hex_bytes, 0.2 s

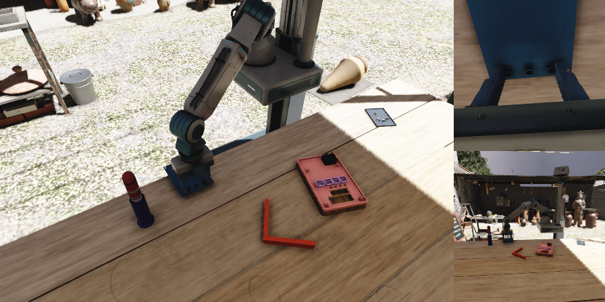R -107 660 544, 0 100 0, 86 0 52, 64. Base. Camera 688, -1 69 72, 100 2 0

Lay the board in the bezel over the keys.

80A805800800800800817800800800
